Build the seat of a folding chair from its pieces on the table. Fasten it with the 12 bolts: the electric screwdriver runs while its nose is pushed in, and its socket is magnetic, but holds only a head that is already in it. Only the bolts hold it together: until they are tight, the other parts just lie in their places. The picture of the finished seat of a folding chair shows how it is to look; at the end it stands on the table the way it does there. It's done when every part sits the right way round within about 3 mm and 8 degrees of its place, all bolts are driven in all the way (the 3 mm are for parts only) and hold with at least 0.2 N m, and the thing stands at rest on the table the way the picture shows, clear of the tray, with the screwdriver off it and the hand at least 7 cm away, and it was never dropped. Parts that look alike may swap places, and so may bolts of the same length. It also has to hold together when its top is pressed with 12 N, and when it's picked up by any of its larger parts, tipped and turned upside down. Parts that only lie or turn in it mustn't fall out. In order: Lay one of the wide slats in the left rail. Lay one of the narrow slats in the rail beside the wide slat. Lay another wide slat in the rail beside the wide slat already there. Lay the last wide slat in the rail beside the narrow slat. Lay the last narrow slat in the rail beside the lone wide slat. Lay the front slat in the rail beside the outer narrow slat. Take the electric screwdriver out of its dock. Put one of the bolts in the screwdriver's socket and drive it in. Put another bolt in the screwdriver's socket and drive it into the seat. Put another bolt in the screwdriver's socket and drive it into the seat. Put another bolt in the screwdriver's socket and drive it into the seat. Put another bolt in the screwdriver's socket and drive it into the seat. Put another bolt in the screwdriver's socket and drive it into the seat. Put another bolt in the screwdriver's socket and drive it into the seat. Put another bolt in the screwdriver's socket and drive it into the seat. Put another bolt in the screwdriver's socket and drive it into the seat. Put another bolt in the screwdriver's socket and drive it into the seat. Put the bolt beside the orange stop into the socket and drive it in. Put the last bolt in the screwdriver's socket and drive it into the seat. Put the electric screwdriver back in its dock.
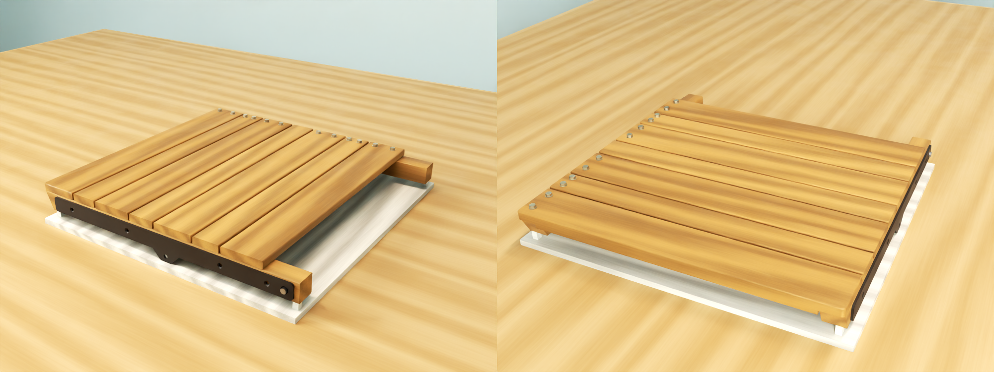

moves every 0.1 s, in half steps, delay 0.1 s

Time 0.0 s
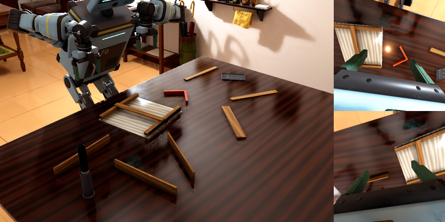C530 R404664617500600500566501575110e329605635 L470658690499600500567500575110e510626751

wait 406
B501496500
B503491500
B506486500
B508481500
B509476500
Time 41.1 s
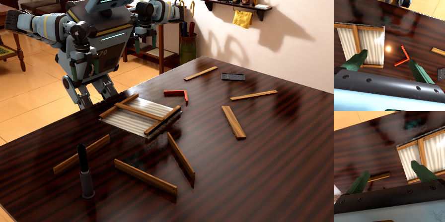C530 R403664613500600499566501575110e328605631 L468658685499600500567500575110e509626748

B510472500
B511468500
B512466500
B513465500
B514464500
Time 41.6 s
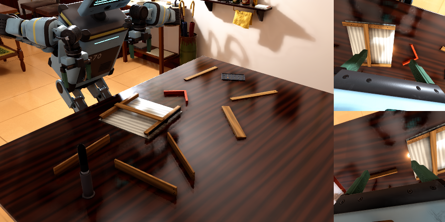C530 R395664594500600500566501575110e320605612 L461658667499600500567500575110e501626729

B514464500
B513465499
B512467499
B511469500
B510473500
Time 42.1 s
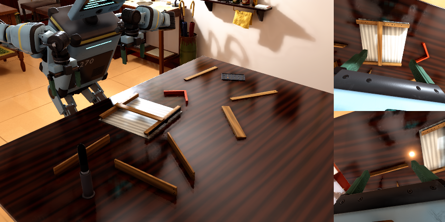C530 R389665577500600500566500575110e314605597 L454658650500600500567500574110e495626713

B508477500
B507481500
B505486500
B503492500
hold
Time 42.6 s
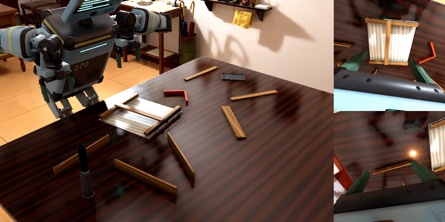C530 R384665567500600500566500575110e309605585 L450658639500600500567500574110e491626701

hold
hold
hold
hold
hold
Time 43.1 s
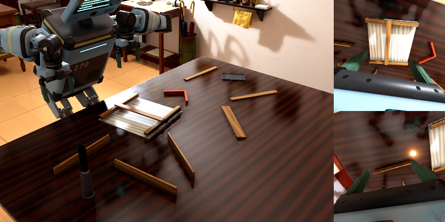C530 R385664567500600500566501575110e309605585 L450658639499600500567500574110e490626701

hold
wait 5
R502504499500496500500 L501500502498500501500
R505508497500490500490 L502498506496502505485e507494515
R512516492500482500500 L503496512492504510500e516488532
R514522489500474500485 L504492517488506515473e524490549
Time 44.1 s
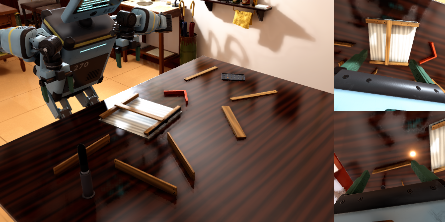C530 R385665566500600500563501577103e310606584 L450658640498600499567502574106e491626702

R517530486500466500500 L504490521483508521500
R519536481500460500490 L503490522478510524483e535524561
R522536479500458500500 L503486522476512525500
R520536480500458500489 L501486523476512525500
R519538478499458498500 L500488522478510524500
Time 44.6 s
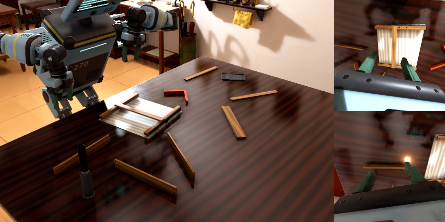C530 R390673562499600500535500594078e315608580 L451655645479596482570528566064e499629717

R518538476499456498489 L500488522481510522500
R519540478500454500500 L499492517485508517500
R520542480500454500490 L501496509489504509500
R520540480499456498500 L502498503496502505500
R519538481499458498489
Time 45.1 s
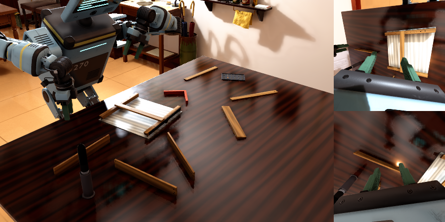C530 R395684557499600500494500600045e322612576 L451653650461587469568549554064e504637729

R517538479500458500500
R519538478500456500500
R519538478500456500500
R517536479500458500500
R517536479499458498500
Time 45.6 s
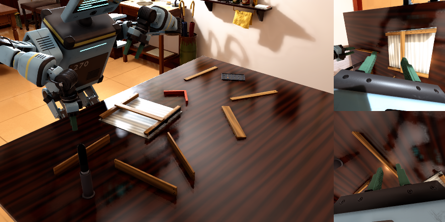C530 R400695551499600500454500589034e330617572 L451653650460587469568550554064e504638729

R519540478499458498500
R517536479499460498500
R515530483500466500500
R508522487500474500500
R506516491499482498500
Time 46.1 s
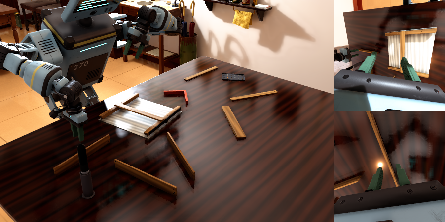C530 R405704546499600500425500566034e337622570 L451653650460587469568550554064e504638729

R506508494499490498500 L498500501
hold
hold
hold
hold
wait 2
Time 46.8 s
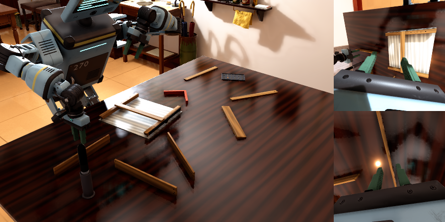C530 R406707544500600499419501559034e338624570 L451653650460587469568550554064e504638729

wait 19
R499502498
R499508498
R496516498
R496524498
R495534496
R495544496
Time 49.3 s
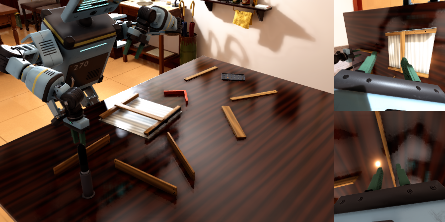C530 R405712544500600499419500559034e339626569 L451653650460587469568550554064e504638729

R495546496
R498544497
R500536500
R501526502
R501518502
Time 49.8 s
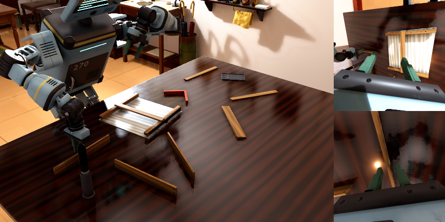C530 R405722543500600499419500559034e341631568 L451653650460587469568550554064e504638729

R500510500
R499506498
hold
hold
R500500500500500500494
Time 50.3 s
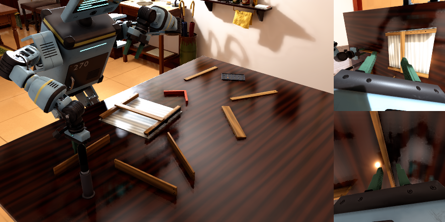C530 R404724543500600499419500559034e342631568 L451653650460587469568550554064e504638729

hold
R500500500500500500494
hold
R500500500500500500494
hold
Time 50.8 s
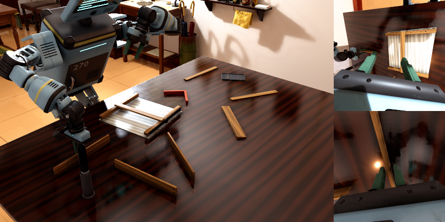C530 R405724543500600499419501559016e342631568 L451653650460587469568550554064e504638729

R500500500500500500494
hold
R500500500500500500497
hold
R498500501500500500497
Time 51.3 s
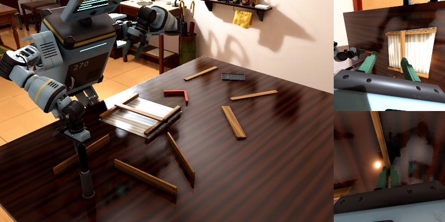C530 R405724543500600499419501559007e342631568 L451653650460587469568550554064e504638729

hold
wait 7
R500498500
R500494500
R500486500
R501470502
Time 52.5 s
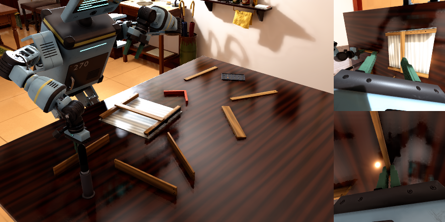C530 R404724543500600499419501559007e341631568 L451653650460587469568550554064e504638729

R502456503
R503444508500498500500
R505438511502496499500
R513440520506490494500
R522448531508484490500
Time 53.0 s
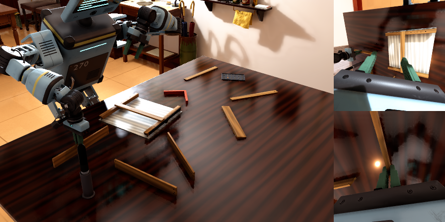C530 R405711545501600499418501558007e338626569 L451653650460587469568550554064e504638729

R529460545509478485500
R535468554510474482500
R536472560511474481500
R539470563511474481500
R539472563509474480500
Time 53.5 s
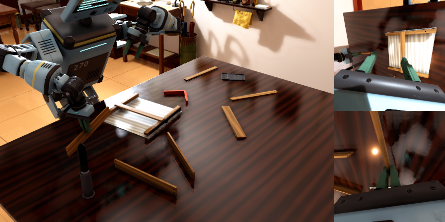C530 R413701557514599509409509540007e334624570 L451653650460587469568550554064e504638729

R538474559507476478500
R540476558507476478500
R543474558507474478500
R542474561506474477500
R539472563505476475500
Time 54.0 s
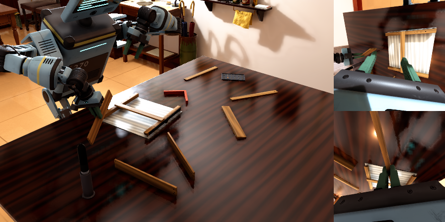C530 R425693575530593523405527517007e333625569 L451653650460587469568550554064e504638729

R539472563505476475500
R539472560504476473500
R538474559503478475500
R537472557503480475500
R538472559503478475500
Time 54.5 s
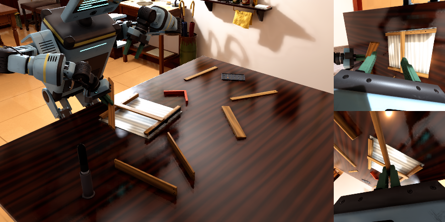C530 R435685592544583534412548497007e335626569 L451653650460587469568550554064e504638729

R540470558501478473500
R542468556500480471500
R540468555499480472500
R538468559498480471500
R537470564499482469500
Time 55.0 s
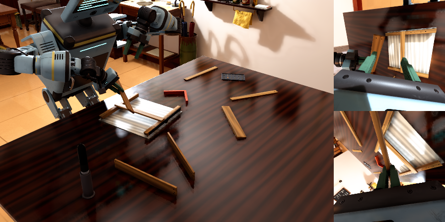C530 R445678606555571543427567483007e340628568 L451653650460587469568550554064e504638729

R536472560498484471500
R538472554498484471500
R534474549497486473500
R529478545498488475500
R520480535500492481500
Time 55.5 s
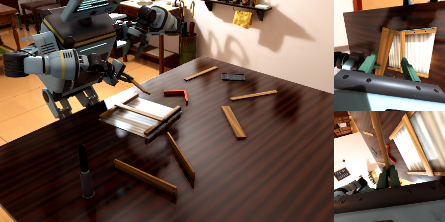C530 R455670622565556551451582471007e347630568 L451653650460587469568550554064e504638729

R511488524500496488500
R505492511498498494500
hold
hold
hold
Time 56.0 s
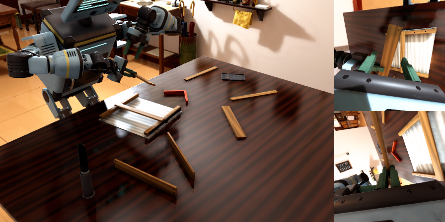C530 R458667627568550553461586468007e350631569 L451653650460587469568550554064e504638729

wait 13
L499502498
L496506498
L492516498
L483526499498500501500
L479534497
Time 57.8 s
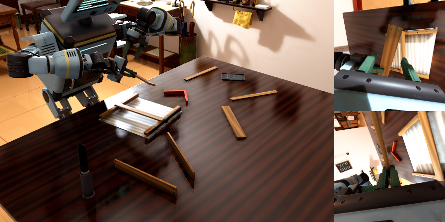C530 R458667627568550553461586468007e350631569 L449655650460586469568550554064e504639729

L478538493
L480540491e500514493
L485536491499500503500
L487528492
L491520494500500500500
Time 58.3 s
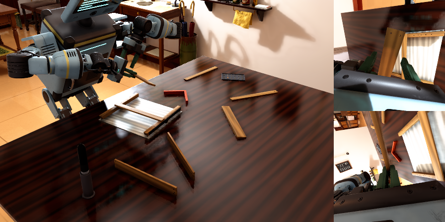C530 R458667627568550553461586468007e350631569 L444665648459586469567552553064e504643727

L494512494
L498508497
L499504498
L500502500
L500500500500500500495
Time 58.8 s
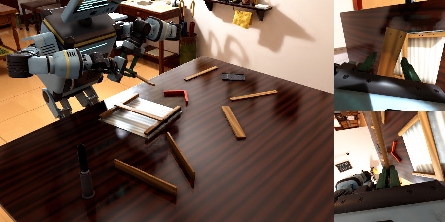C530 R458667627568550553461586468007e350631569 L443668647459586469567551553064e504645726

hold
hold
L500500500500500500495
hold
L500500500500500500495
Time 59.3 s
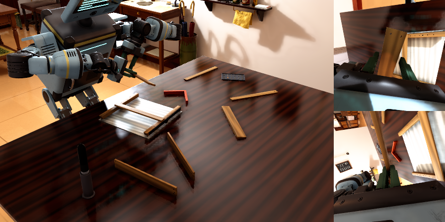C530 R458667627568550553461586468007e350631569 L443668647459586469567551553054e504645726

hold
L500500500500500500495
hold
L500500500500500500495
hold
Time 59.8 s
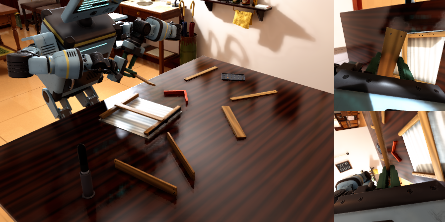C530 R458667627568550553461586468007e350631569 L443668647459586469567551553044e504645726

hold
hold
hold
hold
hold
R500500500
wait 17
R500500500500500500526
hold
hold
hold
hold
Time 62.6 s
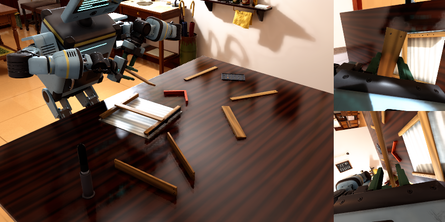C530 R458667627568550553461587468033e350631569 L443668647459586469567551553043e504645726

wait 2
R497498499
R492496495
R482488488
R472482480
R461474473
R449470466499500503500
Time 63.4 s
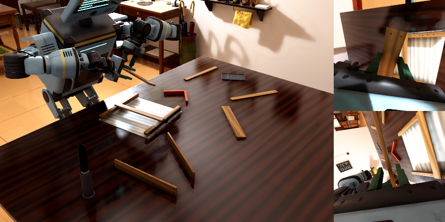C530 R454665625568550553461586468033e345631568 L443668647459586469567551553043e504645726

R440476456498502508500 L500502500
R435486447498504516500 L500504500502498499500
R435500444495506525500 L498512501505496497500
R437514443492510532500 L501520502506494494500
R434526443491514537500 L504536502509492492500
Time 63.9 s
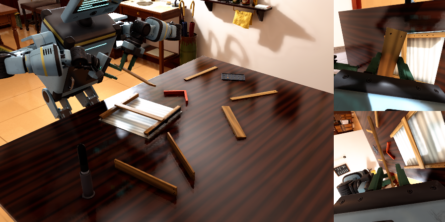C530 R437661611563561549448579467033e326631569 L443670647461587470567549556043e504645725

R429534442488516541500 L505548504514488489500
R426536441487516542500 L506554506516486487500e497496488
R426536441487518542500 L507556507515484486500
R427534443486520540500e478498507 L507558507515484486500
R425534439483520540500 L507562507515484486500
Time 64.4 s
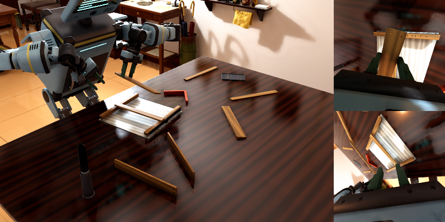C530 R417669595542585532419551471033e317629571 L445684648474594478564534569043e503645721

R424530435482522538500 L506564506516482485500
R426526434481522536500 L506566506515482483500
R429526439481522536500 L508570505512486485500e492512477
R435524444481520534500 L507574503510488489500
R442522452481518529500 L504568502506492494500
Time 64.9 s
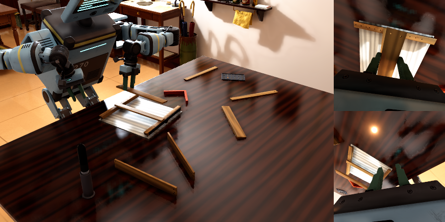C530 R397677578516598511403517484033e312628573 L447702650490599488556515582043e501650715

R449520459482516524500 L499560503502496496500
R464512471488512518500 L498548501
R479506483492506510500 L500538500
R490502492496502505500 L502524499
L501516502
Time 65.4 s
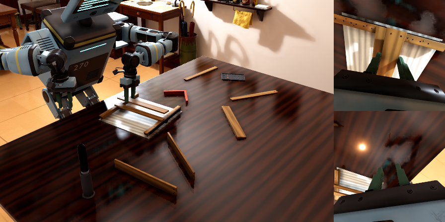C530 R387680570501600499400500493033e310629574 L447716650493599490553512584043e500656714

hold
hold
hold
hold
hold
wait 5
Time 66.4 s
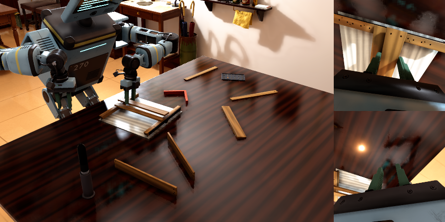C530 R387680570500600499400500493033e310628574 L447717650493599490553513584043e500657714

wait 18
L500500500
L500502500
L500504500
L501506502
L503506501501500502500
L502508499
L502508499
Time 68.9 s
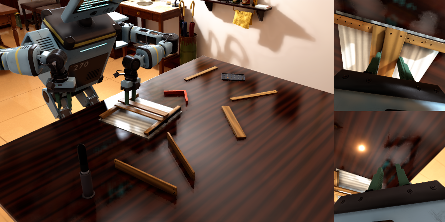C530 R387680570500600499400500493033e310628574 L447719650492599490553513584043e500658715

L502508499
L502506499
L500504500
hold
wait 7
L498502501500498500514
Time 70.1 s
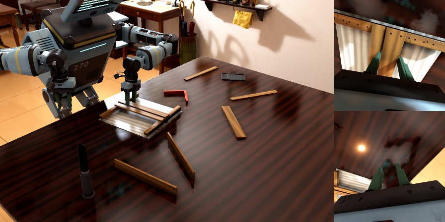C530 R387680570500600499400500493033e310628574 L447720650492599490554513584043e500659715

L498502501500498500506
hold
hold
L502498499
L502496499
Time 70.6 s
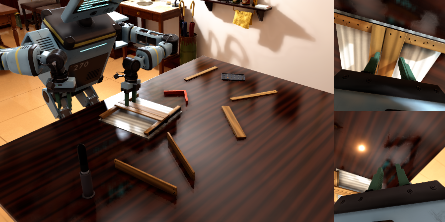C530 R387680570500600499400500493033e310628574 L447720650492599490553513584049e500659715

L500490500
L500478500
L500462500502502499507
L502440499505502497500e498456487
L501420497507500496511
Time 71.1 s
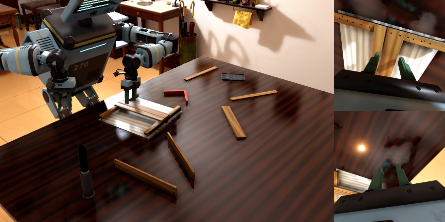C530 R387680570500600499400500493033e310628574 L447715650492599491553512584053e500656714

L501406497508500495500
L502402499508500495509
L501408502507500493500
L499422503506502494500
L498444501505500497500
